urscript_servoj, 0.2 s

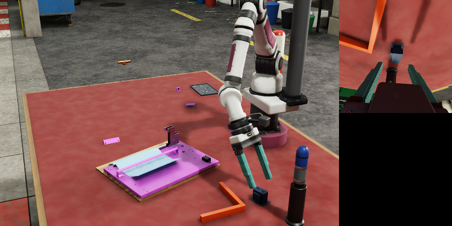R joints -41 35 119 54 37 43, 220 340 828, -18 46 -87, -93 -36 0, 60. Camera 795 1218 1456, -31 -87 -38, -94 34 -2
servoj([-0.7104, 0.6170, 2.0685, 0.9365, 0.6424, 0.7586])
rq_move(63)

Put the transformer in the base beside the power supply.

servoj([-0.7122, 0.6287, 2.0648, 0.9505, 0.6374, 0.7471])
